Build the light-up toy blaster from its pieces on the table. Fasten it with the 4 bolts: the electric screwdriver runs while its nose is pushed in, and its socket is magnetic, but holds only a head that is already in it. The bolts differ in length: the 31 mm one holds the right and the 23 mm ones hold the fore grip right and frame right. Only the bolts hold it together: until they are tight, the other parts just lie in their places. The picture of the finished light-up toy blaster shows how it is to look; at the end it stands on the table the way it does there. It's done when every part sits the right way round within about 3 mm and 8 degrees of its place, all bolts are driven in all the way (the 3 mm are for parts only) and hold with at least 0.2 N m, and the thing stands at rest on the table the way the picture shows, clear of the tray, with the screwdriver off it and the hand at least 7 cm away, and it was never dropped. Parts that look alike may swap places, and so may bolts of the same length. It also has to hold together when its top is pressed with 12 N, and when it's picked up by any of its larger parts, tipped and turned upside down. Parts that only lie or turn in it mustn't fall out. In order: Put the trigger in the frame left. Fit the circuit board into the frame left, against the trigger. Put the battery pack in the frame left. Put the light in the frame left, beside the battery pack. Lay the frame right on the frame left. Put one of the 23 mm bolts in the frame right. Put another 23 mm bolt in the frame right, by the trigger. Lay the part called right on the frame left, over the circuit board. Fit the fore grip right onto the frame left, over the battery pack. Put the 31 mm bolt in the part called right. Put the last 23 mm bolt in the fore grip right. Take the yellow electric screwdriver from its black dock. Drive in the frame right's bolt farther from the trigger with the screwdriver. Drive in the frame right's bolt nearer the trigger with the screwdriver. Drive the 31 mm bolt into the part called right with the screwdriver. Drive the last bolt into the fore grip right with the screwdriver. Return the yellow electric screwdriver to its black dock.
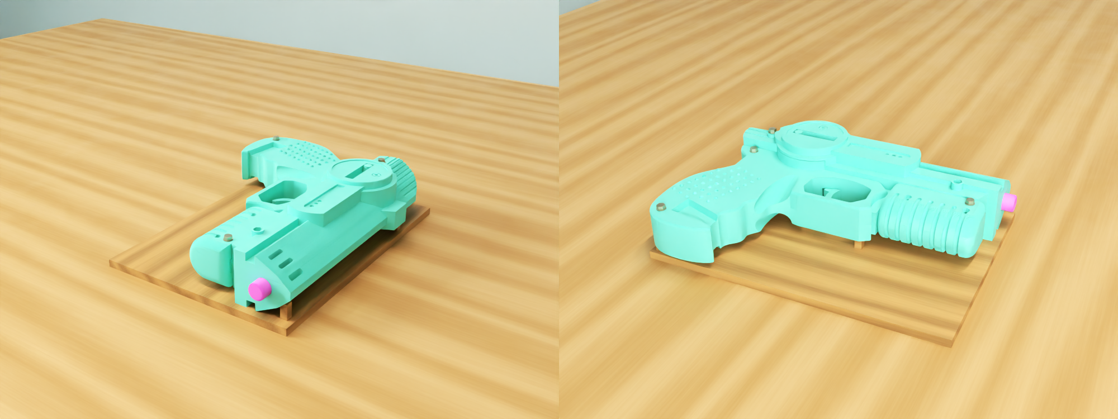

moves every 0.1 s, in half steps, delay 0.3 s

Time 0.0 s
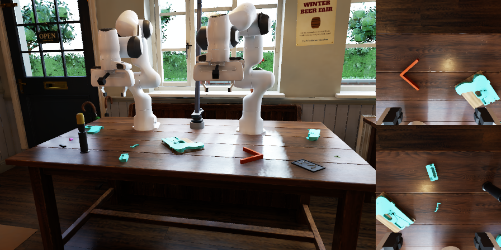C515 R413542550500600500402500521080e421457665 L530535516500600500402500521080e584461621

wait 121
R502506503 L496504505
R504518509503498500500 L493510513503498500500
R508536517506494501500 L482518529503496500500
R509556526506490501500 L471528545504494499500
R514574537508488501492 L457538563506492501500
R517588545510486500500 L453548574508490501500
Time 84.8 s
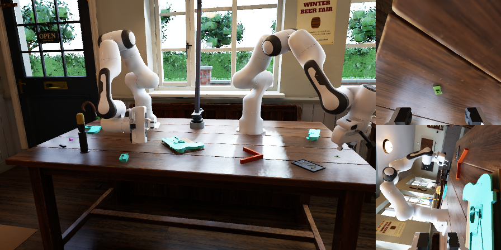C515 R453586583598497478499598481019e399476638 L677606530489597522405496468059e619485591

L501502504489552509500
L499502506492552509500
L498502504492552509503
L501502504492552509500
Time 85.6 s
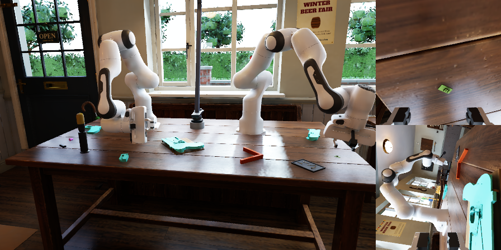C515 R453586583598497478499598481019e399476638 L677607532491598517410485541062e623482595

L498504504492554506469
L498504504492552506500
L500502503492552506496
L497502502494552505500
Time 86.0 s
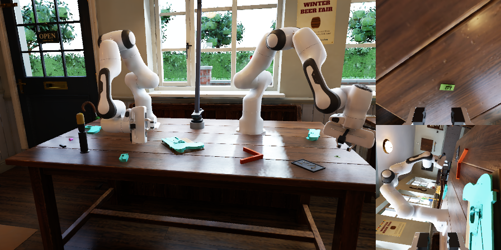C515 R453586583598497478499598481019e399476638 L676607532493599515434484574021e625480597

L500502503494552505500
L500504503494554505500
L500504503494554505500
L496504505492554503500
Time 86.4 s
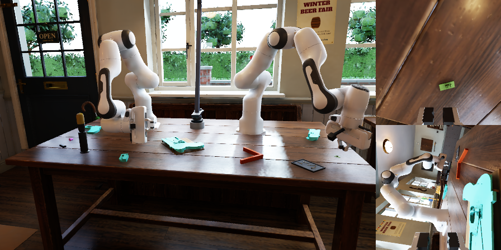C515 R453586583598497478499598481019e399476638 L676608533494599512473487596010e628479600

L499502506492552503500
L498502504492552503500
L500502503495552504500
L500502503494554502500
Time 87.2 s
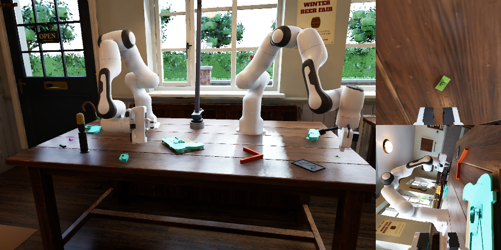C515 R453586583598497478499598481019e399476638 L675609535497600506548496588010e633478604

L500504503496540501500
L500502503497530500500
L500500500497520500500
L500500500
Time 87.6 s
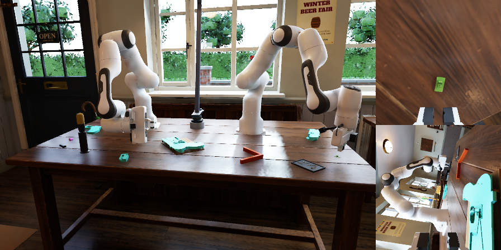C515 R453586583598497478499598481019e399476638 L675610535498600504576499565010e634478606

hold
hold
hold
hold
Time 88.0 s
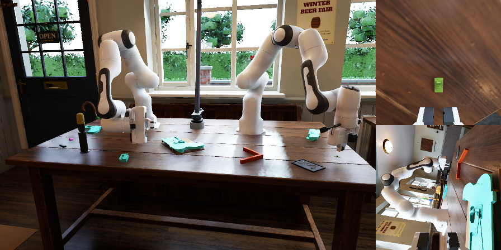C515 R453586583598497478499598481019e399476638 L675610535498600502584500554010e635478607

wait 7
L500504500
L502508499
L500514500503502500500
L500516500
L500522500501500502500
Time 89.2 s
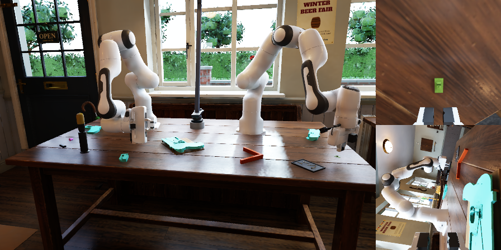C515 R453586583598497478499598481019e399476638 L675610535498600502584500555010e635478607

L501526502
L500522500
L500518500
L500512500
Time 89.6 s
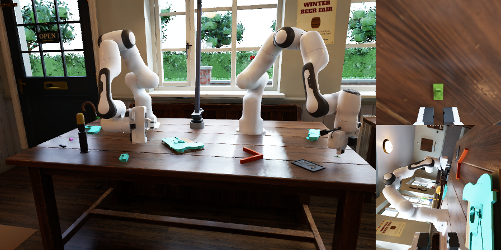C515 R453586583598497478499598481019e399476638 L675614535498600504584500554010e637480605

L498508501
L500504500
L500504500
hold
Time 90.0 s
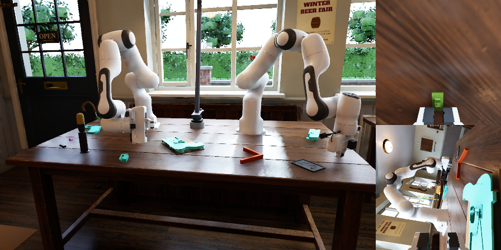C515 R453586583598497478499598481019e399476638 L675618535498600503584500554010e638483603

L500502500
L500502500500500500497
hold
hold
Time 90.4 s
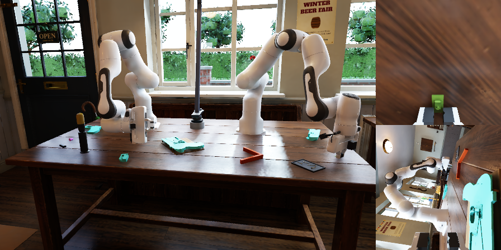C515 R453586583598497478499598481019e399476638 L675618535498600503584500554010e638483603

hold
hold
hold
hold
hold
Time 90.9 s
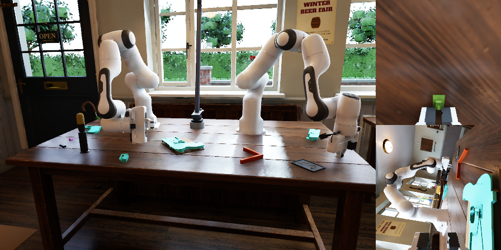C515 R453586583598497478499598481019e399476638 L675618535498600503584500554006e638483603

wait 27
R503498500 L500498500
R512496499504500505500 L500490500
R523492497507500510500 L498476501
R538486496514502515500 L494462502501500502500
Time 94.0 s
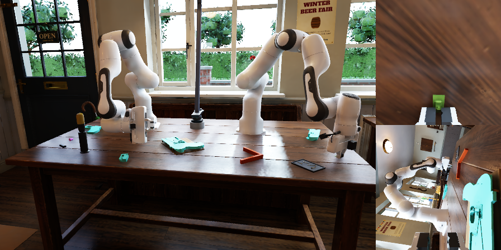C515 R453586583598497478499598481019e399476638 L675618535498600503584500554006e638483603

R550484497517502519500 L484454505502498503500
R560478497519502525500 L464454510506496505500
R565474496521502527500 L441460518510494510500
R566470495522504529500 L416468522513492513500
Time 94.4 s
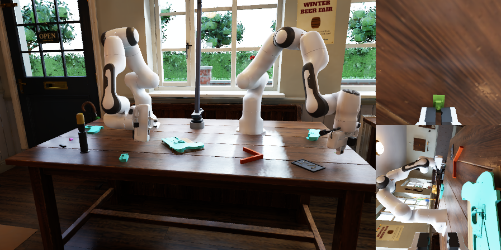C515 R461583582597508478489599490019e407470643 L674611536497600504584501555006e636478606

R566474495522504529500 L402474527515490516500
R566474495522506529500 L393478529516488518500
R565474493521506527503 L392480530516488518500
R564474494518506527500 L387480531518488517500
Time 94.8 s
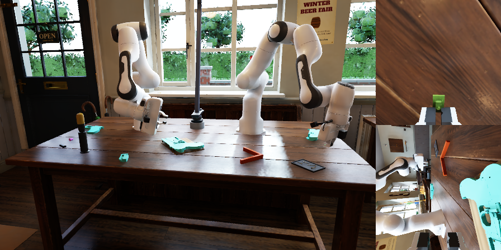C515 R472579581594528479472596505019e417463652 L660605540489599510581503559006e631473610

R559478495517506525497 L386480529519490518500
R556478497515508523500 L387480526519490518500
R554478494514508522491 L387482526519488518500
R552478495514506522500 L384480526518488517500
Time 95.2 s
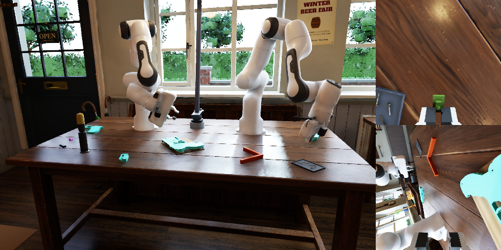C515 R487573580584551482453585522022e428458663 L635600547475595521574505567006e621466615

R549480495513506520500 L385478528518490517500
R545480496512506519500 L387478531521490517500
R539484495509508518500 L389482532521490517500
R534484494508508517500 L390484531521490517500
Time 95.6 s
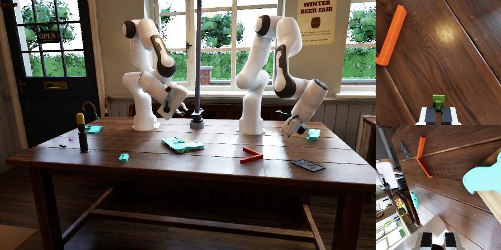C515 R498569579574565484442574534013e432458666 L611596552462588530567504574006e614463617

R533486497508506514503 L391482528519490515500
R530486497507506512500 L389478529519490515500
R532488498507506512500 L387476531521492517500
R530488497507506512496 L388476528522492516500
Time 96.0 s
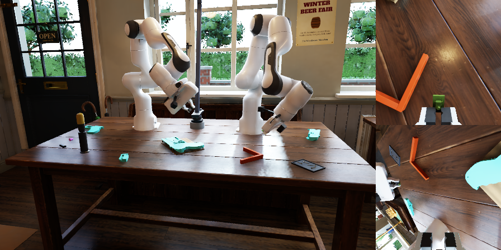C515 R505566578565574486436564542013e434458666 L591593558452579538562500579006e610462618

R530488497505506514500 L388478528522492516500
R529488498505506514500 L388476528521492514500
R529494498506504511500 L388476528521492514500
R528504494506504508500 L387476526521492514500
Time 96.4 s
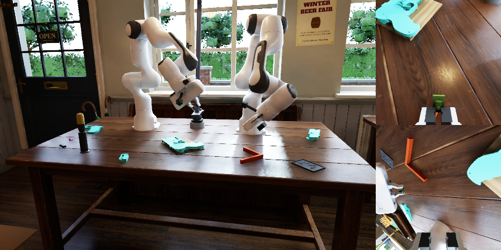C515 R511563578557581488432555548016e435458665 L567588564442568545557494582006e605461618

R528516497505504506500 L393480524521492514500
R525524496 L404482523518494514500
R522526496 L423486518516494511500
R515522496500500500500 L444490513510496507500
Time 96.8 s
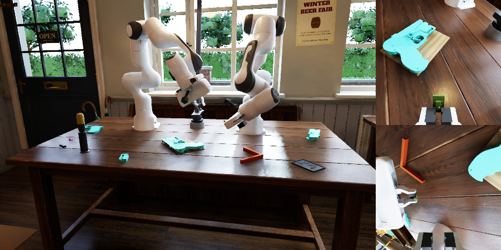C515 R517563577550586490429547553012e436459663 L544583570434555551553486584006e601461617

R510512500 L466496508506498505500
hold
L497500500
R500500500
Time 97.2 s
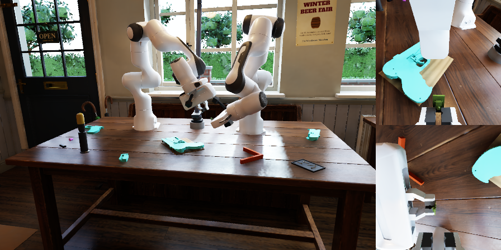C515 R521567576549587490429546554012e438462657 L530580574429546554552481583006e600463613

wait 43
R502504499
R506508498500500503500
R510516497501500504500
R515522496
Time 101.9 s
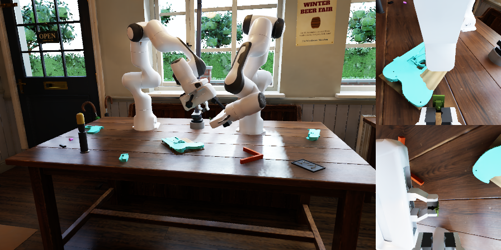C515 R522568576549587490429546554012e438462657 L529580574429545554552481584006e600463613

R515528496502500503500
R515528496
R514524499
R509520498498500501500
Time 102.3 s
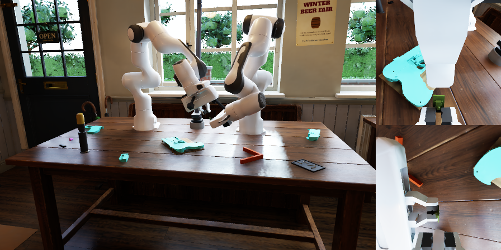C515 R523571576547588491428544554012e439464654 L529580574429545554552481584006e600463613

R506510498
R504506499
R502502499
hold
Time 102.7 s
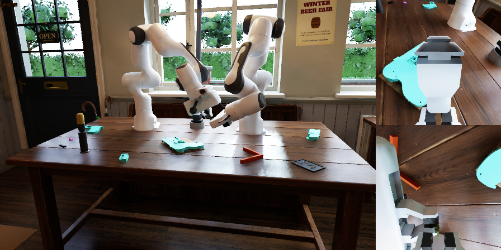C515 R526576575546588491428543554012e442467649 L529580574429545554552481584006e600463613

hold
R500500500500500500488
hold
hold
hold
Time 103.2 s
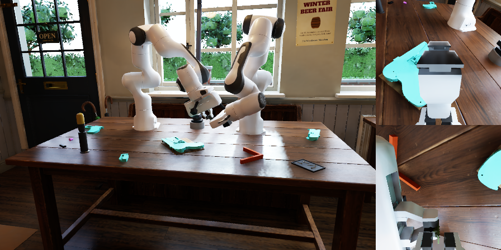C515 R527577575546588491427543554012e442467649 L529580574429545554552481584006e600463613

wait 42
L500500500500500500514
L500500500500500500512
hold
L503500500
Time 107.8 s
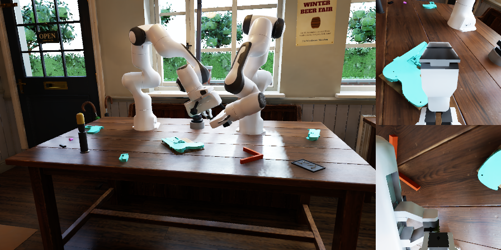C515 R527577575546588491427543554000e442467649 L529580574429545554552481584006e600463613

hold
L505496496
L510496493
L520498487
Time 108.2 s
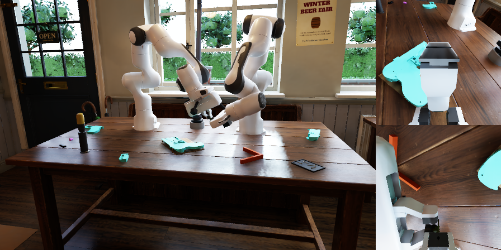C515 R527577575546588491427543554000e442467649 L529580574429545554552481584018e600463613

R497500500 L528502484500500500505
R488504501502502503500 L528506481498502501500
R476512505505506506500 L521508481495506504500
R459522512509512511500 L505508484488510507497
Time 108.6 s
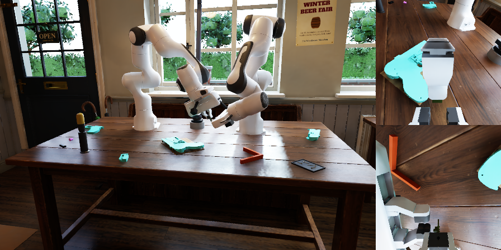C515 R526577575546588491427543554000e442467649 L533580572429545554551481584018e601464613

R441530515511518517500 L487506483481516512500e511514479
R422538520513524520500 L463504488474526515500
R407544523514528525500 L444500490469530519500
R400550524513530527500 L433496491466534521500
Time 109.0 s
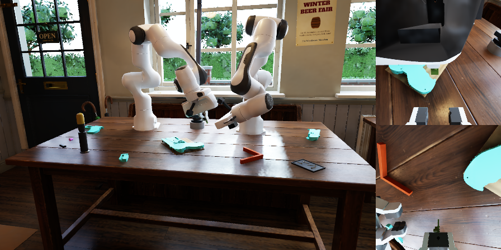C515 R520580577540591492429536560000e442466650 L535581568430545555557489582023e603465610

R403548524513530527500 L431496489467534523500
R405548525511530527500 L430496488467534523500
R413546524509528526500 L431496489468534524500
R427546520507522522500 L438498492471530522500
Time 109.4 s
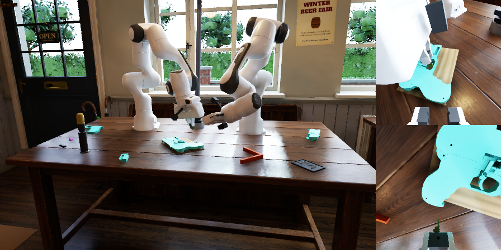C515 R498591582519598496440515579000e441464654 L522581566437549561575519563020e602470603

R443544514506518518500 L448498492478526517500
R465538507504512512500 L462498494484518512500
R480532503500506507500 L476500495489510509500
R491524502 L489500499495504504500
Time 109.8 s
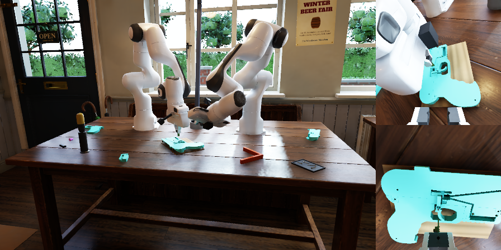C515 R484599586504600499452503588000e442464654 L510581564443552564582540540020e599473598

R497516500
L501500502500500500500
hold
L500500500
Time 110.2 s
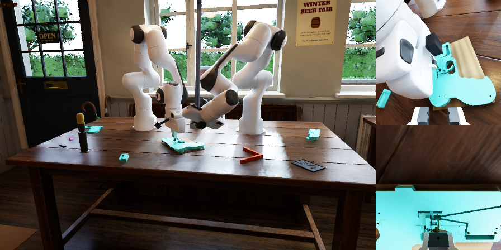C515 R480606586500600500456500590000e444467651 L505581563446554565583546531020e598476595

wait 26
R500500500502500499500
R500502500502500496500
R497504500504502492500
R500504500506502491500
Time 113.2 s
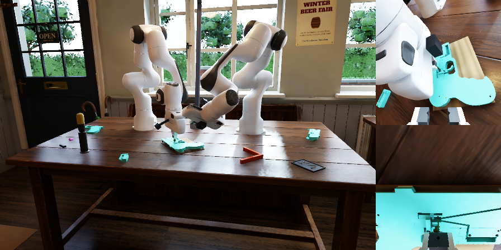C515 R480606586500600500456500590000e444467650 L505581563446554564583546531020e598476596

R500504500506502491500
R502504499504500492500
R499506498
R502506499
